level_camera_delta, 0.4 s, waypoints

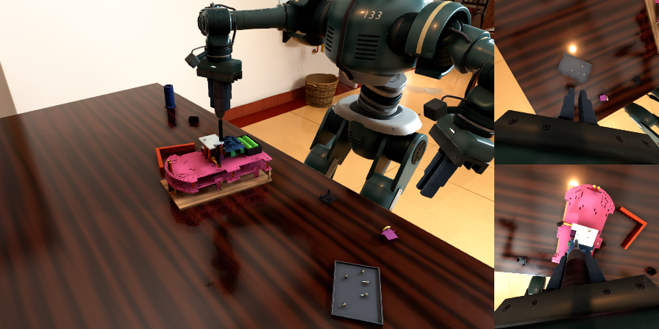R -72 388 966, 0 100 -1, -85 0 52, 31. L 311 375 552, -34 94 1, 3 0 100, 9. Base. Camera 634, 0 51 86, 100 0 0

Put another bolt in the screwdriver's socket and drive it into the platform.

R500506500500500500469 L500500500500500500501 B500500500
